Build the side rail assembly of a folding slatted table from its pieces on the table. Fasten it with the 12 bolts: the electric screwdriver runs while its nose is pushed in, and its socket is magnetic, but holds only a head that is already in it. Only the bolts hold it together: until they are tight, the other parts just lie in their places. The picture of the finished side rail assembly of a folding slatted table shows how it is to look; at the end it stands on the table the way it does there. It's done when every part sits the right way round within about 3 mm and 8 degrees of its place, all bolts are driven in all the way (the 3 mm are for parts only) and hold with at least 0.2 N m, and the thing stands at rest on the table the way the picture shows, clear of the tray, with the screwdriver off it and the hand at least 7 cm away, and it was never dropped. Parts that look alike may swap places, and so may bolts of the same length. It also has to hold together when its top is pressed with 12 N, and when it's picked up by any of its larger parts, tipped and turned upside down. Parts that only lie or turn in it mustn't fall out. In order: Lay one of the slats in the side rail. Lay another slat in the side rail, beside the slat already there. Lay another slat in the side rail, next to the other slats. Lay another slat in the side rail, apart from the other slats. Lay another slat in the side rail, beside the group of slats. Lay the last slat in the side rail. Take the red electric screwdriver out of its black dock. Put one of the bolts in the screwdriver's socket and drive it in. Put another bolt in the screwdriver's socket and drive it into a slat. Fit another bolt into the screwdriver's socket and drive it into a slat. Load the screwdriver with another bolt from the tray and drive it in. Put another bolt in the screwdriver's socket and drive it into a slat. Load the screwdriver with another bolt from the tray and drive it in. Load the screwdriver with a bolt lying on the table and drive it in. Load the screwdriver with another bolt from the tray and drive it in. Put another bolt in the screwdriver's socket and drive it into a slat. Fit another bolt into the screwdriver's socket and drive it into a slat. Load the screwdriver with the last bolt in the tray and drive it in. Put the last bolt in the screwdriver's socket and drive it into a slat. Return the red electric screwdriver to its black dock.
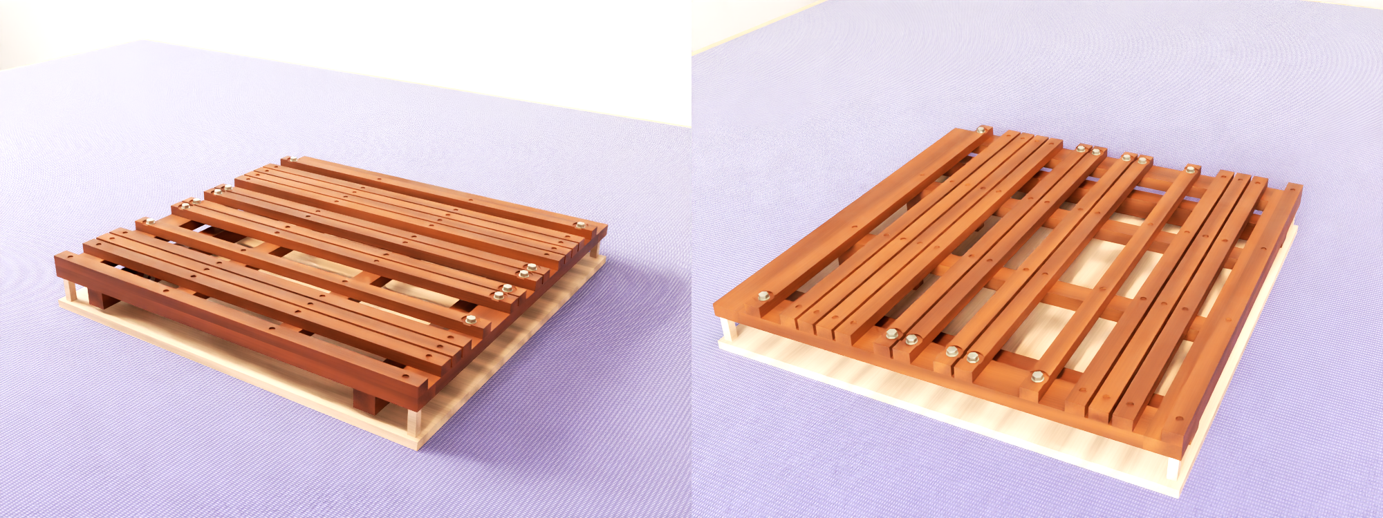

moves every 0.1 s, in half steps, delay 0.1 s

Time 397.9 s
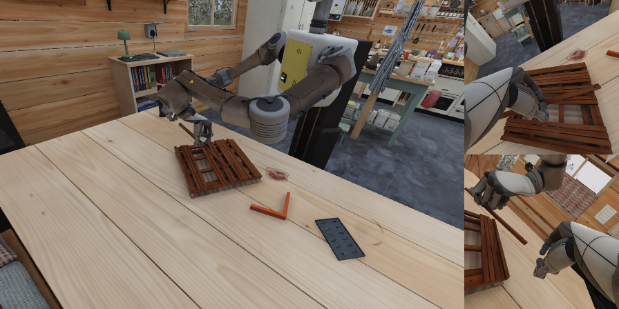C535 R442613467482590459476456413001t518538622i519563624m507547580r489544571e495593587 L481619430510597478434490426000t518459622i519438623m507452568r489454560e530559378

R513534517508498502500 L502550504486536496500t501491496e460490539
R511528516 L502556504486536496500t501491496
R511522513503500499500 L503556502489530496500t501491496e471506541
R509512508 L503540502494518499500t501491496
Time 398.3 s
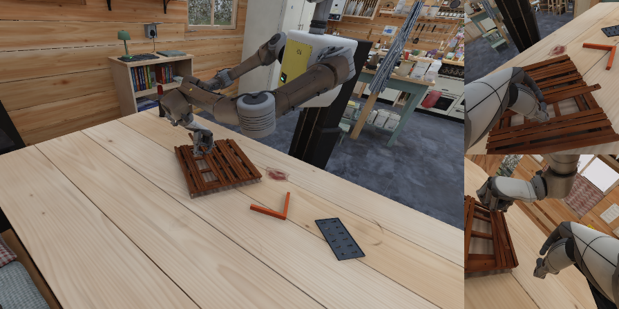C535 R444621471481591463478460411001t518538622i519563624m507547580r489544571e497595590 L481632430506594466415487448000t518459622i519438623m507452568r489454560e522560387

R508506507502500501500 L502522501497508501500t501491496e485496517
R507504504 L504516500t501491496
R505502503 L502510501500502500500t501491496
L502506501t501491496
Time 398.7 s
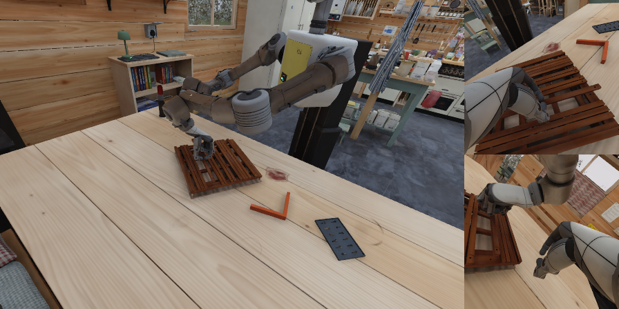C535 R445622472481591464478460411001t518538622i519563624m507547580r489544571e498596591 L481637430505594465413486452000t518459622i519438623m507452568r489454560e520560389

R503500502 L502504501t501491496
Lt501491496
L502500501t501491496
L503500499t501491496
Lt501491496
